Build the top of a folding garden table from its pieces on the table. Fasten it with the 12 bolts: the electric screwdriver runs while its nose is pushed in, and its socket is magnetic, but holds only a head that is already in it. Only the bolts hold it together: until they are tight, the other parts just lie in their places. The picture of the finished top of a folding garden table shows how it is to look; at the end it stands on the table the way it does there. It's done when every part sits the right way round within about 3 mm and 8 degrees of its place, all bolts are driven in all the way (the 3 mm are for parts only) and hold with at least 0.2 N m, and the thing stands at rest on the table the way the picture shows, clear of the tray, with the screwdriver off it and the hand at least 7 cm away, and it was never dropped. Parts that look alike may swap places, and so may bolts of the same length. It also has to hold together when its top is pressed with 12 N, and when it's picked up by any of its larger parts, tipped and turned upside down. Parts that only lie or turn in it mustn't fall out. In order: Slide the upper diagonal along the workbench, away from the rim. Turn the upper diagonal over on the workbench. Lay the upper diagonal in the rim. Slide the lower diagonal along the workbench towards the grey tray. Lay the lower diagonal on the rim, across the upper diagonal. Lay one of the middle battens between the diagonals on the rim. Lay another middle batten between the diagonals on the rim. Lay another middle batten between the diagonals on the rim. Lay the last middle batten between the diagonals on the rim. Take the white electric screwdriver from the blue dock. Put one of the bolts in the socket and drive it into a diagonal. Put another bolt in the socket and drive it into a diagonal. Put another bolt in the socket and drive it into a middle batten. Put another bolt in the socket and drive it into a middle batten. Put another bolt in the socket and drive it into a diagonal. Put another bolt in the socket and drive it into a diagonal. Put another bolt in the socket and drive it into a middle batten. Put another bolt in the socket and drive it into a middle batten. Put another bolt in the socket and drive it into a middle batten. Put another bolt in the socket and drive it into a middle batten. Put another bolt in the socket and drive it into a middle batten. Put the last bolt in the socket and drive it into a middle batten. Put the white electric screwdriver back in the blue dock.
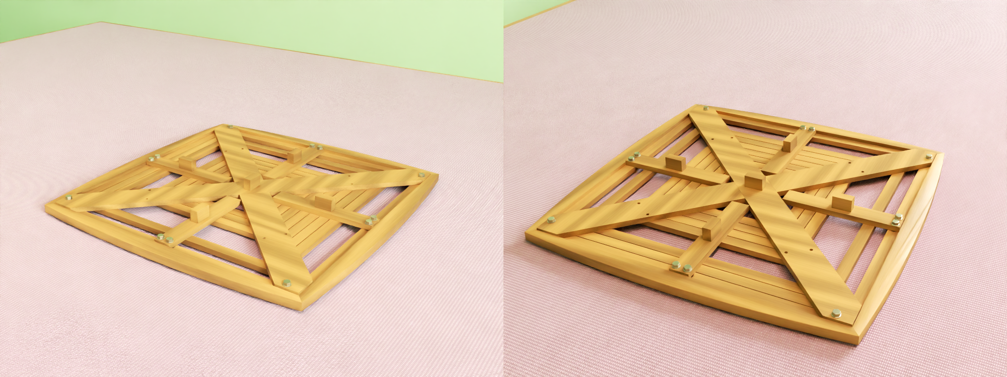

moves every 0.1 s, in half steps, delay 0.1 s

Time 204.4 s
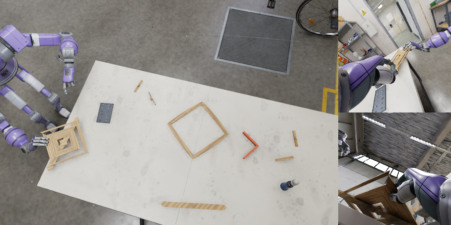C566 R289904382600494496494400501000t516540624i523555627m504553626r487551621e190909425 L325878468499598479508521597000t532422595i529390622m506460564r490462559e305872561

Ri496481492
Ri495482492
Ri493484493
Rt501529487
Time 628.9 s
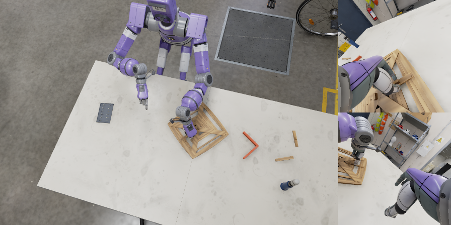C566 R451879435502597474507474404049t515503624i515590625m506544574r490540566e398873515 L517912391493599510444488582005t515467624i515438626m507457574r490460566e544873471

Lt500496500i501506500
Lt500496500i501506500
Lt500497500i500504500
Lt500496499i500505498m500500499r500500499
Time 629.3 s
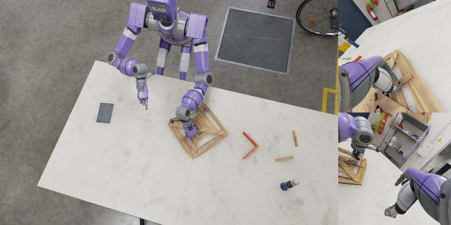C566 R451879435502597474507474404049t515503624i515590625m506544574r490540566e398873515 L517912391493599510444488582000t515464625i516443627m506457574r490460566e545873471

Lt500496498m500500497r500500497
Lt500493498i501507498
Lm500500497r500500497
Lt500495499m500500497r500499498
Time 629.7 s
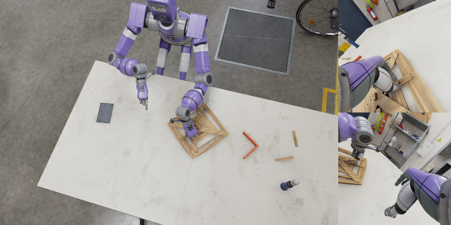C566 R451879435502597474507474404049t515503624i515590625m506544574r490540566e398873515 L517912391493599510444488582000t515462624i516445626m507457572r490460563e545873471

Lr500499498
hold
Lm500500499
hold
L500494500t501494499
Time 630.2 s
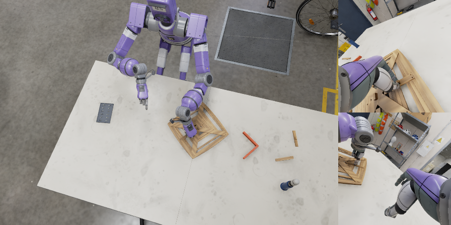C566 R451879435502597474507474404049t515503624i515590625m506544574r490540566e398873515 L517912391493599510444488582000t515462625i516446626m507457569r490459561e544873471

L500478500
L501472498
L500484500
L500496500
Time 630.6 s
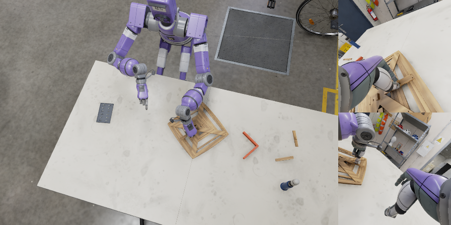C566 R451879435502597474507474404049t515503624i515590625m506544574r490540566e398873515 L517908391493599510444488582000t515462625i516446626m507457568r490459561e545871470

hold
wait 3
L498496499
L498484499
L498468499
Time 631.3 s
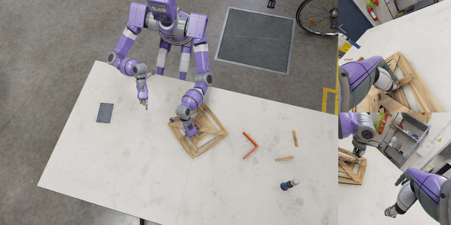C566 R451879435502597474507474404049t515503624i515590625m506544574r490540566e398873515 L516907391493599510444488582000t515462625i516446626m507457568r490459561e544871470

L500456500
L500454500
L501470498
hold
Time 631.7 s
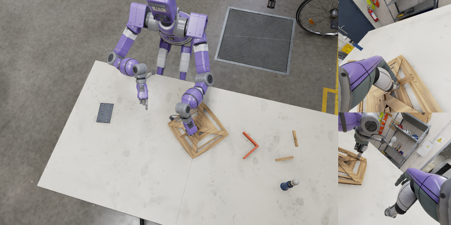C566 R451879435502597474507474404049t515503624i515590625m506544574r490540566e398873515 L516899390493599510444488582000t515462625i516446626m507457568r490459561e545869469

L500500500
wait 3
Lt501494498
hold
hold
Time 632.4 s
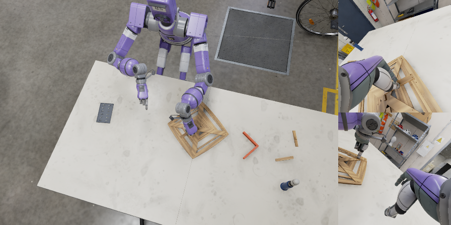C566 R451879435502597474507474404049t515503624i515590625m506544574r490540566e398873515 L516899390493599510444488582000t515462625i516446626m507457568r490459561e544868468

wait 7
Li501506498
hold
hold
hold
hold
Le519484493
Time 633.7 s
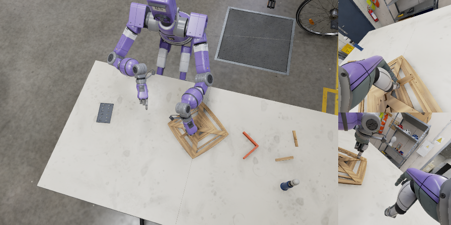C566 R451879435502597474507474404049t515503624i515590625m506544574r490540566e398873515 L517899390493599510444488582000t515462625i516445626m507457568r490459561e544868468

Re496494500 Le534468490
Le537460487
Le532460489
Le529458490
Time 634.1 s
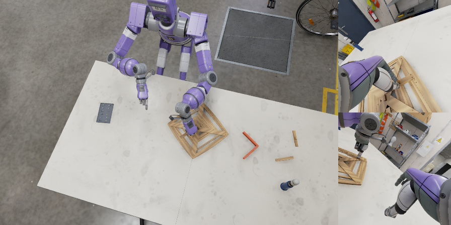C566 R451879435502597474507474404049t515503624i515590625m506544574r490540566e397873515 L516899390493599510444488582000t515462625i516445626m507457568r490459561e549863466

Le525456490
Le522456491
Le520454490
Lt502495498e516454490
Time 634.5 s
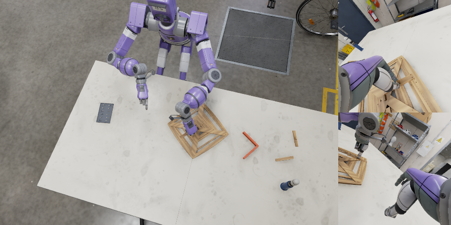C566 R451879435502597474507474404049t515503624i515590625m506544574r490540566e397873515 L516899390493599510444488582000t515462625i516445626m507457568r490459561e556852464

Le513454491
L500498500e508454493
Le505452494
hold
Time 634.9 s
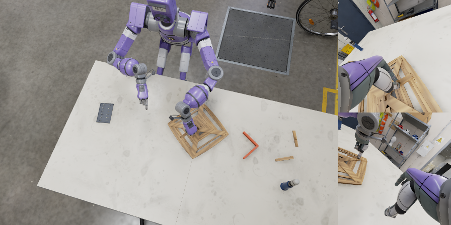C566 R451879435502597474507474404049t515503624i515590625m506544574r490540566e397873515 L516898390493599510444488582000t516462624i516446626m507457568r490459561e557842462

Le502482496
L500500500t500494498
hold
hold
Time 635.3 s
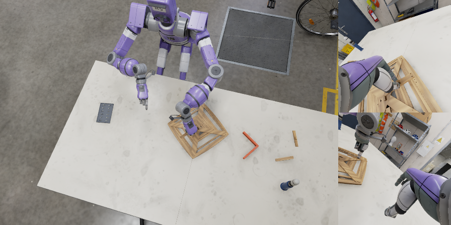C566 R451879435502597474507474404049t515503624i515590625m506544574r490540566e397873514 L516899390493599510444488582000t516462624i516446626m507457568r490459561e558840462

hold
Lt501494499
hold
hold
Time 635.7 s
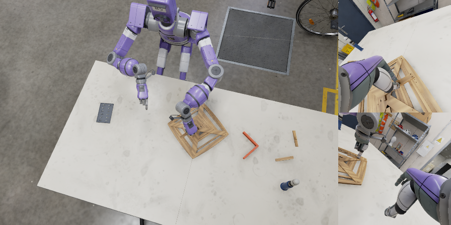C566 R451879435502597474507474404049t515503624i515590625m506544574r490540566e397873514 L516899390493599510444488582000t516462625i516446626m507457568r490459561e558840462

L498500504500506500500
L498500510500516500500
L497500516498526499500
L497500521498534499500
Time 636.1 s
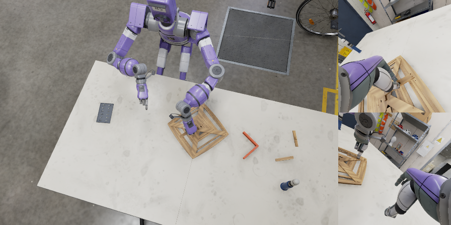C566 R451879435502597474507474404049t515503624i515590625m506544574r490540566e397873514 L516899392494599510453489587000t516462625i516446626m507457568r490459561e561840463

L496500522498538499500
L496500522498538499500
L496500522500538500500
L495502524500538500500t500494498
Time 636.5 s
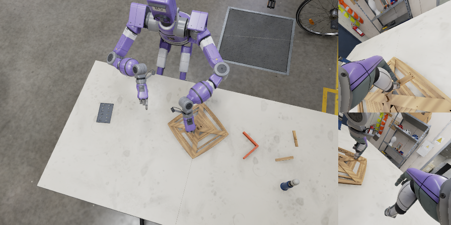C566 R451879435502597474507474404049t515503624i515590625m506544574r490540566e397873514 L515899397498599510478490597000t516462625i516446626m507457568r490459561e568840466

L495502524498538499500
L495502524498538499500e530494516
L495500524498540499500
L496500522499540502500
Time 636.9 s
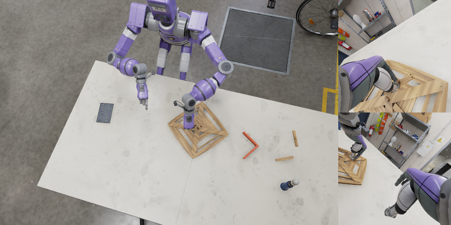C566 R451879435502597474507474404049t515503624i515590625m506544574r490540566e397873515 L514899402502600508506491599000t515462625i516445626m507457568r490459561e574839469

L498504523499538502500
L498502523497538501500
L497502525497538501500
L495500524500538500500
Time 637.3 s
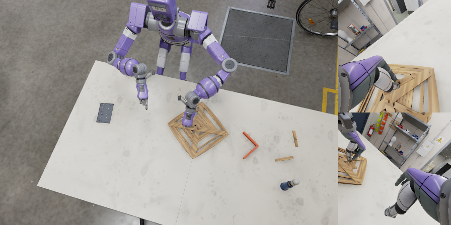C566 R451879435502597474507474404049t515503624i515590625m506544574r490540566e397873515 L514899407503600506533493594000t515462625i516445626m507457568r490459561e580839472

L496500522500538500500
L495502524499540502500e516492512
L497502525497538501500
L495500524497538501500
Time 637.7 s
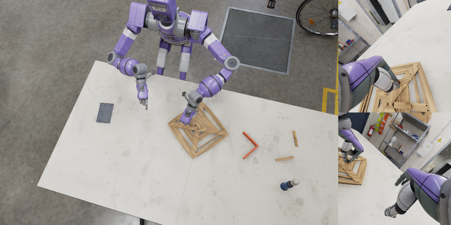C566 R451879435502597474507474404049t515503624i515590625m506544574r490540566e397872515 L513899411505600504558494581000t515462625i516445626m507457568r490459561e583838475

L497502525499540502500
L498498523499540502500
L498498523499538502500
L497500525499538502500
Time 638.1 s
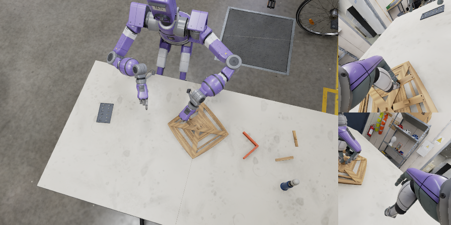C566 R451879435502597474507474404049t515503624i515590625m506544574r490540566e397872515 L512899416505600501578495562000t515462625i516445626m507457568r490459561e586838477

L495502524499538502500
L496502522499538502500
L499502521499540502500
L498502523499540502500
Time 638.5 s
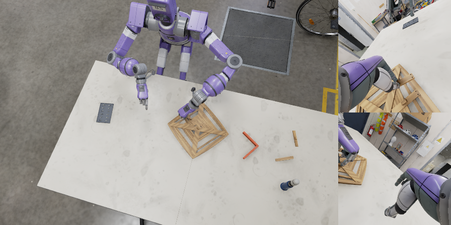C566 R451879435502597474507474404049t515503624i515590625m506544574r490540566e397872515 L512900421504600499593497538000t515462625i516445626m507457568r490459561e587840478

L498500523499538502500
L498500523499538502500
L496500522499538502500e496500494
L495502524501540503500
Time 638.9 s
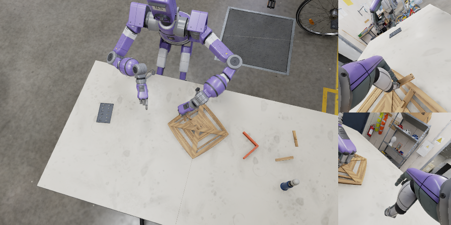C566 R451879435502597474507474404049t515503624i515590625m506544574r490540566e397873515 L511900426502600497599499511000t515462625i516445626m507457568r490459561e587840478

L496500522499538502500
L496500522499538502500
L498502523502538501500
L498502523502538501500
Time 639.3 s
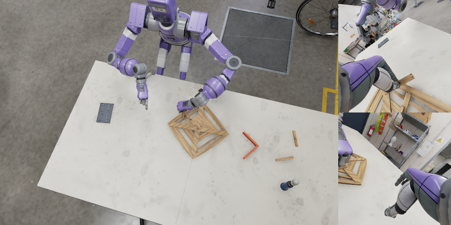C566 R451879435502597474507474404049t515503624i515590625m506544574r490540566e397873514 L510900431500600497599500483000t515462625i516445626m507457568r490459561e585842476

L499502521499536502500t501495498
L498502519499532502500
L498500513502522501500
hold
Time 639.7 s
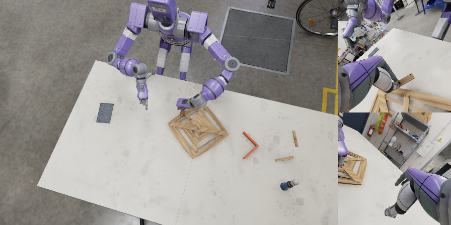C566 R451879435502597474507474404049t515503624i515590625m506544574r490540566e397873514 L510900435498600497592501462000t515462624i516446626m507457568r490459561e583843475

hold
hold
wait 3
B500502499
B499506496
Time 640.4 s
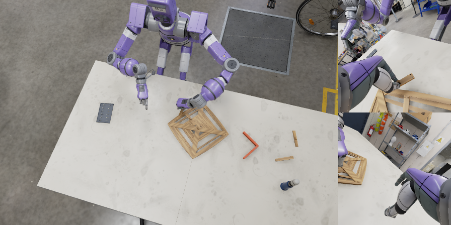C566 R451879435502597474507474404049t515503624i515590625m506544574r490540566e397873514 L510900435498600498592501461000t515462624i516446626m507457568r490459561e583843475

B498512492
B498517489
B497522486
B497526482
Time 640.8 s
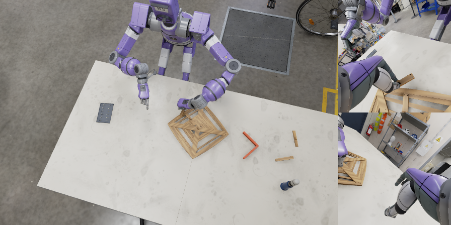C566 R454879435501597474504474404049t515503624i515590625m506544574r490540566e402873516 L512900434498600498591501458000t515462624i516446626m507457568r490459561e586843471

B496530479
B496533478
B496535477
B496538475
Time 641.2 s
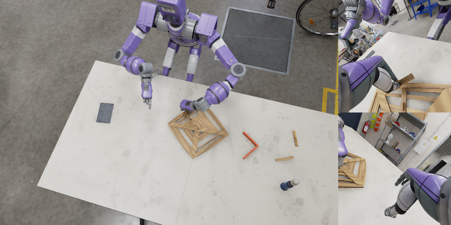C566 R459879436499597474498474403049t515503624i515590625m506544574r490540566e413873520 L517900431498600498588501453000t515462624i516446626m507457568r490459561e593843463

B496538475
B495538474
B495538474
B496536476
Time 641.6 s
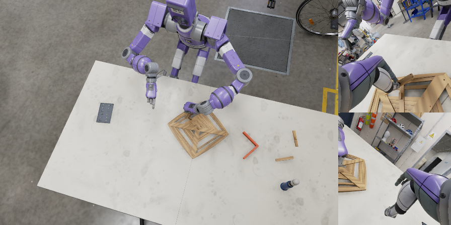C566 R465879436497597474491474404049t515503624i515590625m506544574r490540566e425873524 L523900427498600498584501446000t515462624i516446626m507457568r490459561e601843453

B496535477
B496532479
B497529481
B497525483
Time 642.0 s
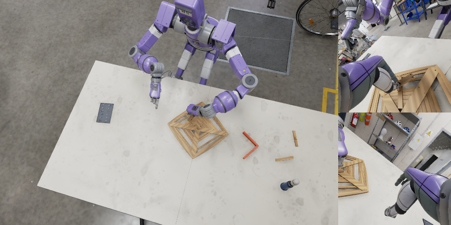C566 R471879436496597474485474405049t515503624i515590625m506544574r490540566e436873526 L527900423498600499581501441000t515462624i516446626m507457568r490459561e607843445

B498519487
B498515490
L497500501 B499510493
hold
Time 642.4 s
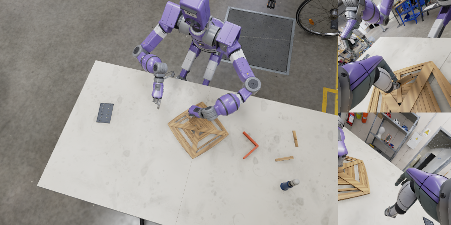C566 R473879435495597474482474405049t515503624i515590625m506544574r490540566e441873526 L529900421498600499579501439000t515462624i516446626m507457568r490459561e610843441

B499503498
B497506496
B495512492
Lt501495499 B493518488
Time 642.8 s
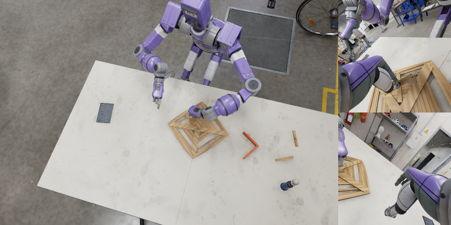C566 R474879436495597475480474405049t515503624i515590625m506544574r490540566e444873527 L530900420498600499578501437000t515462624i516446626m507457568r490459561e611843439

B491523485
B489527482
B488531479
B486535476
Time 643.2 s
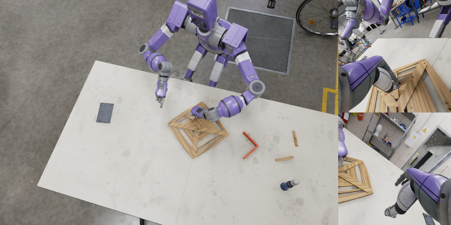C566 R479879438493597475476474407049t515503624i515590625m506544574r490540566e454873531 L535900420498600499575501434000t515462625i516446626m507457568r490459561e617843434

B486536475
B485537475
B485538474
B486538474
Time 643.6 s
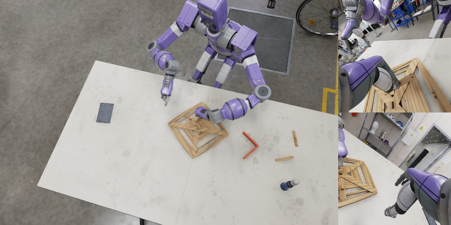C566 R488879441492597475469474409049t515503624i515590625m506544574r490540566e469873535 L542900418497600499570501428000t515462625i516446626m507457568r490459561e624843426

B486538474
B486535476
B487532478
B489528481
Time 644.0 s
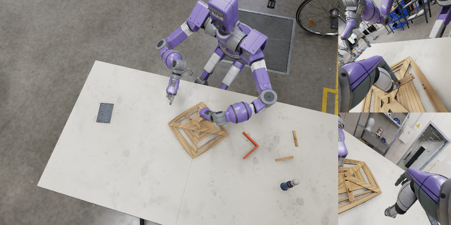C566 R495879442490597476463474411049t515503624i515590625m506544574r490540566e481873537 L547900416497600499565501424000t515462625i516446626m507457568r490459561e629843420

B490525483
B492520487
B494515490
B496510493
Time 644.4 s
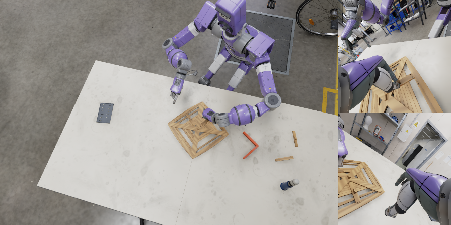C566 R501879443489597477459474413049t515503624i515590625m506544574r490540566e492873539 L552900414497600499561501421000t515462625i516446626m507457568r490459561e634843413

hold
hold
hold
hold
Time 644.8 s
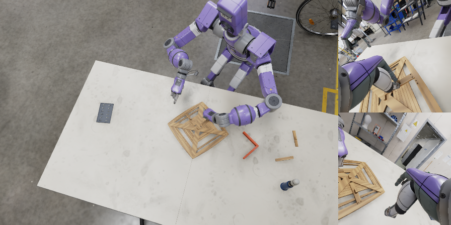C566 R501879443489597477458474413049t515503624i515590625m506544574r490540566e493873539 L552900414497600499561501421000t515462625i516446626m507457568r490459561e635843413

hold
hold
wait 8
R500500500500498500500 L500502500
R500500500500490500500 L502506501
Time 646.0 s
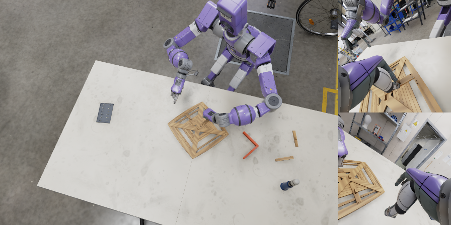C566 R501879443489597477458474413049t515503624i515590625m506544574r490540566e493873539 L552900414497600499561501421000t515462625i516446626m507457568r490459561e635843413

R500500500500484500500 L502510501
R497500501500476500500 L499514502
R497498501498472499500 L499516502
R498498499498470499500 L499516502
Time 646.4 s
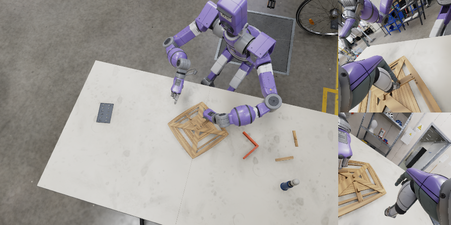C566 R501879443492597475471474408049t515503624i515590625m506544574r490540566e492872542 L552903415497600499561501421000t515462625i516446626m507457568r490459561e635844413

R498500499500472500500 L502516501
R498500499500476500500 L502514501
R498500499500482500500 L500510500t500494498
hold
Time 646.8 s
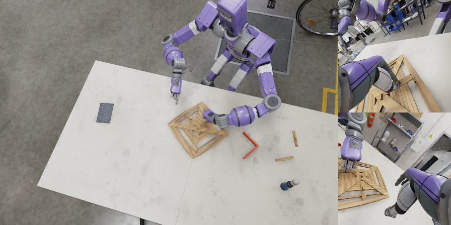C566 R501879443496597474487474404049t515503624i515590625m506544574r490540566e490870545 L552906415497600499561501421000t515462625i516446626m507457568r490459561e635845413

L500502500
hold
L500500500
Lt501495499
hold
